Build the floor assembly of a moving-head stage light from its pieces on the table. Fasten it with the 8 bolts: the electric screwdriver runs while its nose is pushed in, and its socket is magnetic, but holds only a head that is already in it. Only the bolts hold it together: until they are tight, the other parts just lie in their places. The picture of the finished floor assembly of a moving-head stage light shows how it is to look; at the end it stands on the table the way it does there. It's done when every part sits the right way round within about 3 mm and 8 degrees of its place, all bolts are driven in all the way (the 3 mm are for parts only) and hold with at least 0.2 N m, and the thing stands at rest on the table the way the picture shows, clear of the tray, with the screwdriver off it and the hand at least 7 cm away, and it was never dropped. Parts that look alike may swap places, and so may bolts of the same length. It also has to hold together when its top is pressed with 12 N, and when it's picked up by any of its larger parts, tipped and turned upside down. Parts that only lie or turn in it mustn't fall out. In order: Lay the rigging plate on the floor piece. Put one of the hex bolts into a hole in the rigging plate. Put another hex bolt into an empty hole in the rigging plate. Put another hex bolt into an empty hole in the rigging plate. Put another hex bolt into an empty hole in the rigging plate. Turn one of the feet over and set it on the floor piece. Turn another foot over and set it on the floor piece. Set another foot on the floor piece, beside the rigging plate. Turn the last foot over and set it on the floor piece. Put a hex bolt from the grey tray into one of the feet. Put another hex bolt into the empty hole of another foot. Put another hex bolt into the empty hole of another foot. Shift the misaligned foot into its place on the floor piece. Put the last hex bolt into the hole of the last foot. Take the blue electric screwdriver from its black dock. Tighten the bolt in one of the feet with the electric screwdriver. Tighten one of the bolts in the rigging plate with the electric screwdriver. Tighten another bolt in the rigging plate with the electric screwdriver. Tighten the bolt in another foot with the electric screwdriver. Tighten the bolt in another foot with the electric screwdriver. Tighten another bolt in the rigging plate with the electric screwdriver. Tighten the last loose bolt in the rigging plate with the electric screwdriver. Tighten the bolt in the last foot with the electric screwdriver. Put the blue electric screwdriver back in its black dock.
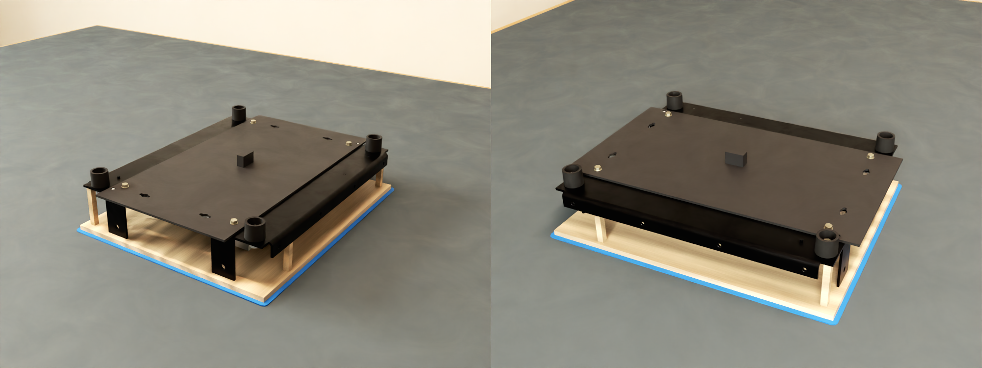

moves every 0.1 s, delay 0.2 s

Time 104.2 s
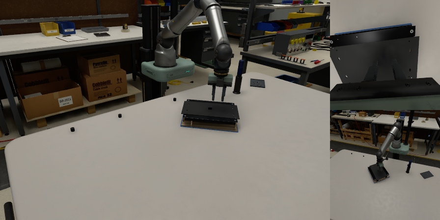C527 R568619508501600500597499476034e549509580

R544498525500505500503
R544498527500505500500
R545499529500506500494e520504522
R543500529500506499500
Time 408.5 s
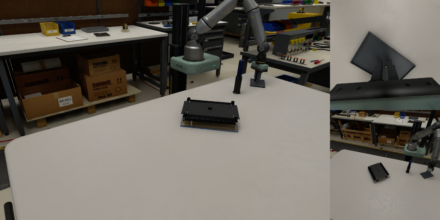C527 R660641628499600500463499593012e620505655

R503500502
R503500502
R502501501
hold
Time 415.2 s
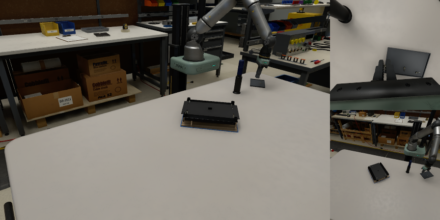C527 R651626608486599504519499598006e618503655

R474494463505536507500
R473494465506536507500
R474496467507536506500e500518465
R474498469508536504500
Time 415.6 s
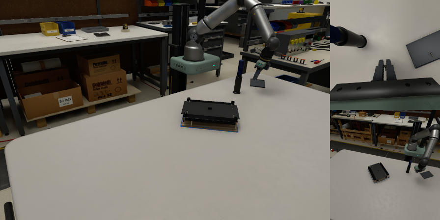C527 R638622589480596522573500568006e621511640

R474497470508535503500
R473496470509536502500
R474497471509536501500
R473498472509536500500e481513465
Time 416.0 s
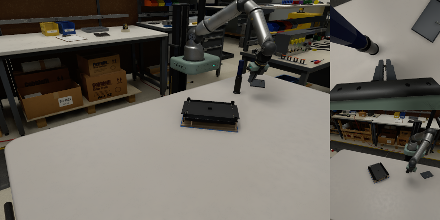C527 R627621575492591541598500520006e617518623

R473496473509536498500
R472496475508536497500
R471495476508536496500
R471496477508536495500
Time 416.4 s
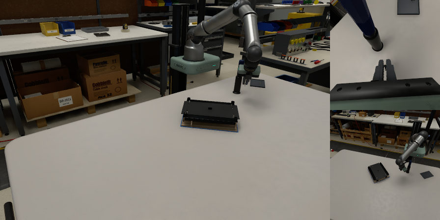C527 R616619564515585551596500471006e609522611

R470497477506535494500e471500480
R468497477505536493500
R468497477505536492500
R466498477504536491500e471496489
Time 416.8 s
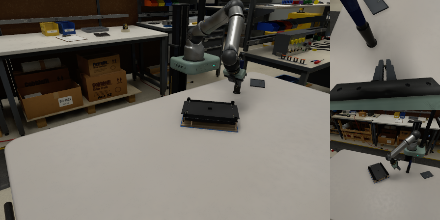C527 R603618553548577542566500425006e596522601

R465498478502536491500
R464497480501536492500
R462497482500536492500e476491498
R461497483499536491500
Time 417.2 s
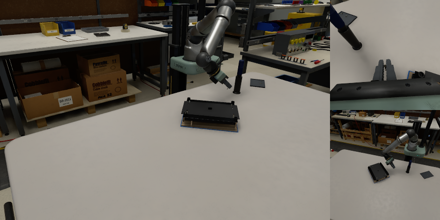C527 R587617543573567512516500401006e582520596

R458498484497536491500
R455499485496536492500e480493500
R453500487495536493500
R451502490495536493500
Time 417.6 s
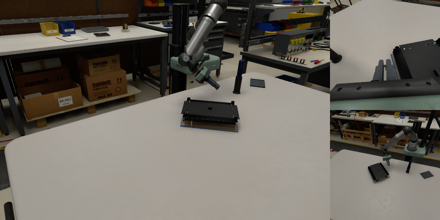C527 R567615535575555462455500411006e569516595

R450504492494535494500e487502496
R456506494494530496500
R472512497496519498500
R487513499498509499500
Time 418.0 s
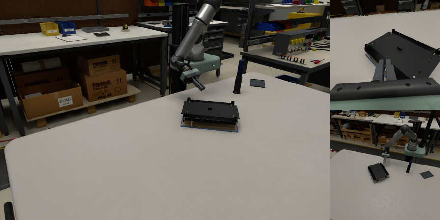C527 R545616531548544424416501446006e563516594

R496507499499504500500
R499502500
hold
hold
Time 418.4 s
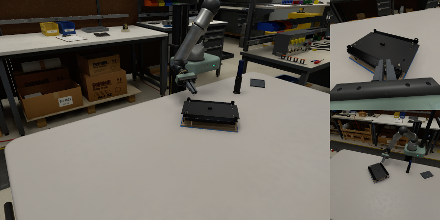C527 R539620531538541417409500459006e562519592

hold
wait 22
R497500499
R490500496
R485501493499500499500
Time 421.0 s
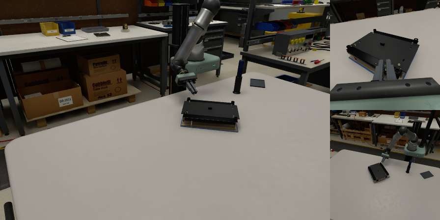C527 R539620531538541417409500458006e562519592

R484503493
R488505495
R494507498
R499507499
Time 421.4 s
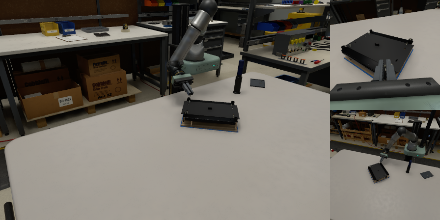C527 R533622528538540417409500458006e557522589

R500506499
R499503500
hold
R500501501
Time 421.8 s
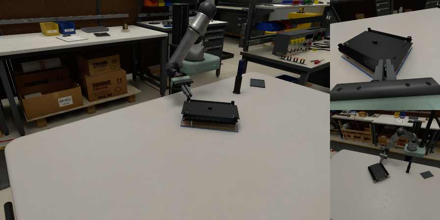C527 R532624528538540417409500458006e557524588

Re503503498
R500501500
R501501499
R501501498
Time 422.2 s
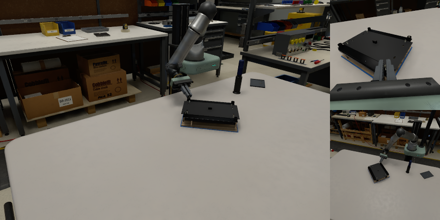C527 R532624528538540417409500458006e557525588

R501501498499500499500
R501500499497500498500
R499499501493500497500
R499500502490500496500
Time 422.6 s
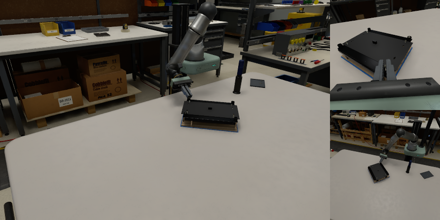C527 R533624528539537416409501459006e557526587

R498500502490500495500
R499500502490500495500
R499499502491499496500
R498500502493500497500e485510497
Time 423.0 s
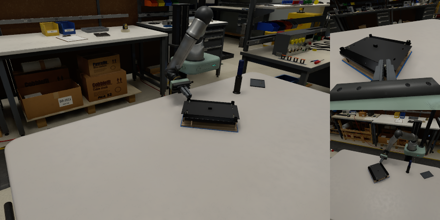C527 R532624528540524412409501459006e552530585

R499500501496500498500
hold
hold
hold
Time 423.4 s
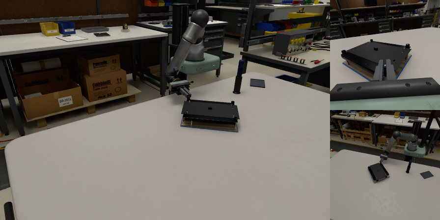C527 R532624529541514410409500458006e547534583

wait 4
R500500501
hold
R500500500500500500514
R500500500500500500507
hold
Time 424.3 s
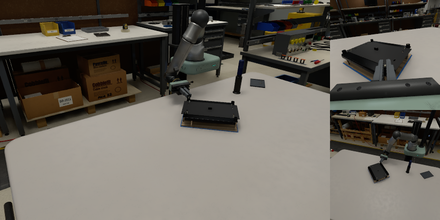C527 R532624529541515410409501458020e547534583

hold
hold
hold
hold
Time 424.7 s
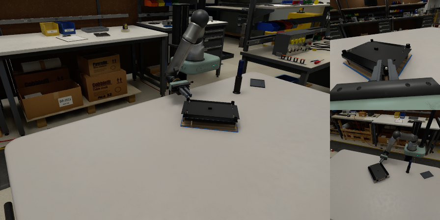C527 R532624529541515410409501458013e547534583

hold
hold
hold
hold
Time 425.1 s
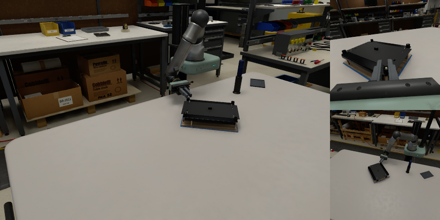C527 R532624529541515410409501458013e547534583

hold
hold
hold
hold
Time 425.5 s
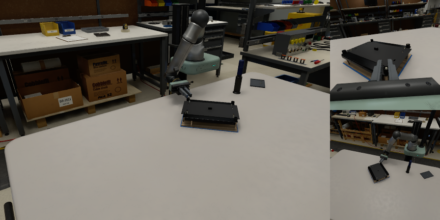C527 R532624529541515410409501458013e547534583

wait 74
R501492500
R502480500501499500500
R514476501504490502500
R531480504509478506500
R542487507512470509500e524480511
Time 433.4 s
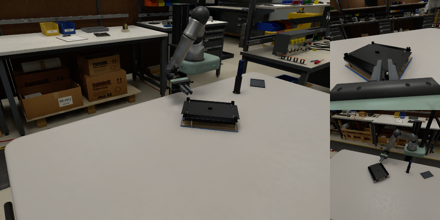C527 R534618529547517413412501453013e549527586

R544493510512466510500
R543499511511465512500
R542500513509465514500e529498504
R541501515507465514500
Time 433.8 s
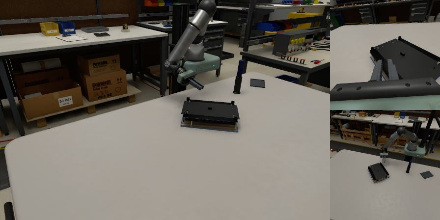C527 R551614532574537444439501420013e557522590

R539502516506465514500
R536502516503465514500e532505504
R534502516501465514500
R534503516499465514500
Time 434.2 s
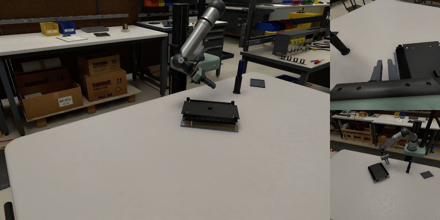C527 R569614539581558492488503401013e569522591

R532503517497465514500
R532503518496464513500e537504513
R532502518495464511500
R531503518493464510500
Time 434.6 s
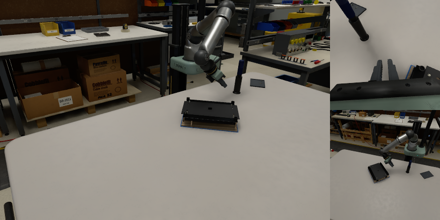C527 R586616547556575534547504412013e588524596

R530503518492464509500e537499523
R530503518491464507500
R529502519491463506500
R528502520490463505500
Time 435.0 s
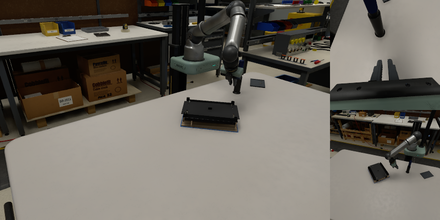C527 R598617554526585546583505444013e600524603

R530503520490464503500e528491537
R529502520490464501500
R528501520491463500500
R528502521491463499500
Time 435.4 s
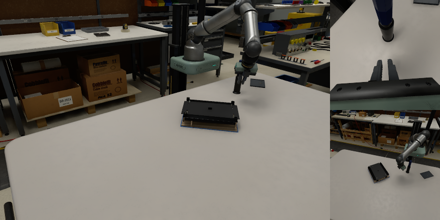C527 R611618563496592538600506497013e613520617

R529504521491463498503
R529503523492463497500e508486536
R530502524494463497496
R530502525494463496500
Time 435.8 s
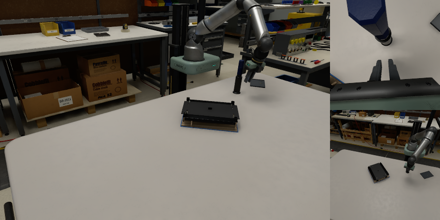C527 R625619573481597516582507557016e620512637

R529502526495463495500
R529502528496463495500
R530502530497463495500
R530502532499462495500e491487518
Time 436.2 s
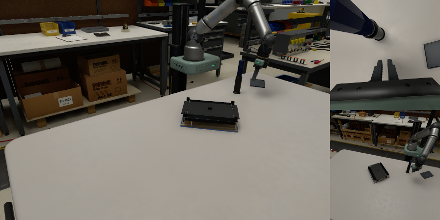C527 R638620585484599498538508592012e618504649

R529502534499462495500
R528503535499463496500
R526502535500463496500
R526503537501462496500
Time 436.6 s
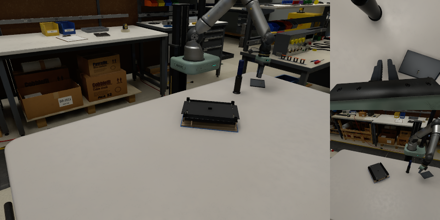C527 R650621598494599490488509599012e615500655

R525505539501462497500
R525506541501463498500
R524507543501463498500
R524508543501463498500e503502501
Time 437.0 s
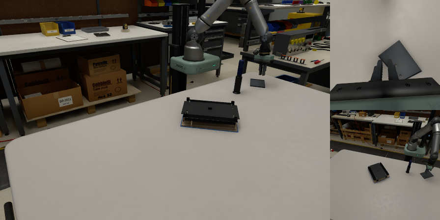C527 R661623615504599491436510576012e611497656

R523510542501465499500
R517514533501474499500
R508516518501485499500
R502511507500494500500
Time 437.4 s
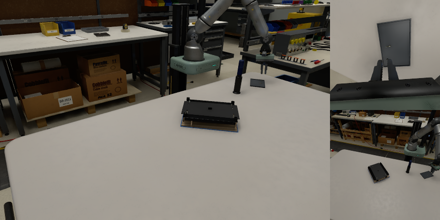C527 R672628634510599497405511529012e614499657

hold
R500500500
hold
hold
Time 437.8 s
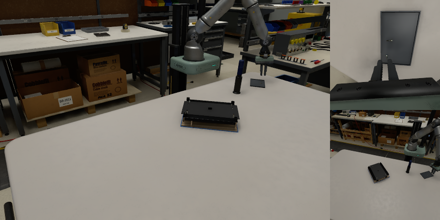C527 R673631636510599497403511523012e616500656

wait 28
R500503499
R500509497
R499514496500501500500
R498517496500502500500
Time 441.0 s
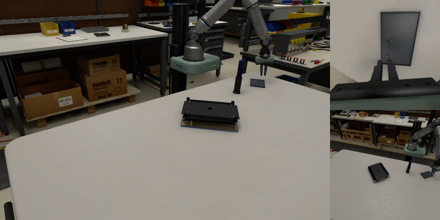C527 R673631636510599497403511524012e616501656

R498516497
R499514498
R499510499
R499507500
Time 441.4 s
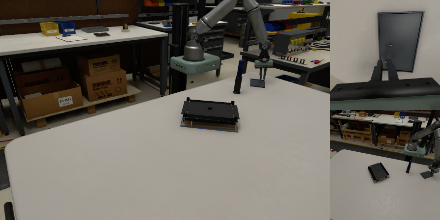C527 R672638634510599497404511525012e619504654

R499505500
hold
hold
hold
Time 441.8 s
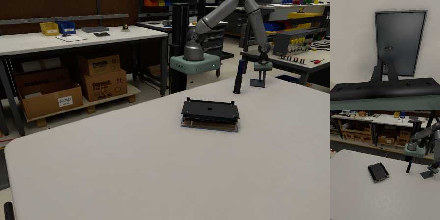C527 R672642634510599497404511525012e621506652

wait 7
R501500500500501500488
hold
hold
hold
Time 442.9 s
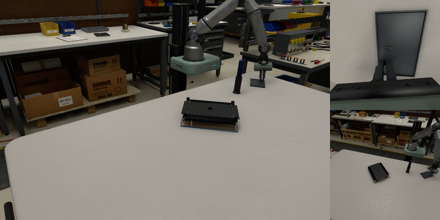C527 R672642634511599497404511526006e621506653

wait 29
R500500500
R499490500
R499477500
R498464500
R498456498e474475512
R495451493498501501500
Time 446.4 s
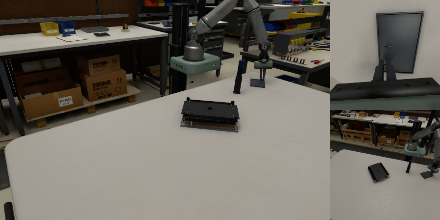C527 R672637634511599497404511526006e618503654

R493452487497503502500
R489458477495505502500
R484465469493507503500
R478472463491508504500
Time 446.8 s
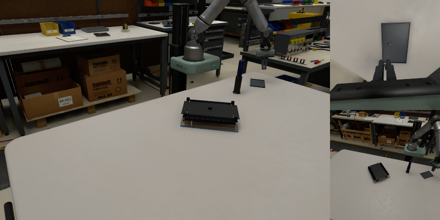C527 R670616631510599494405511528006e606493659

R475477460490509505500
R473482458490510506500
R472485455490510506500
R472489454490509506500e503501502
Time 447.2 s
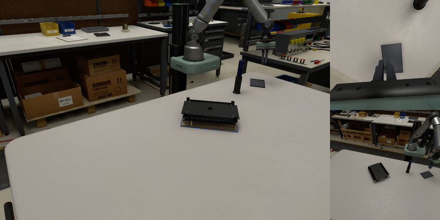C527 R659601613501598479409510539006e597487662

R472492455490510507500
R472494456490510508500
R471493455490510508500
R471493456490510507500
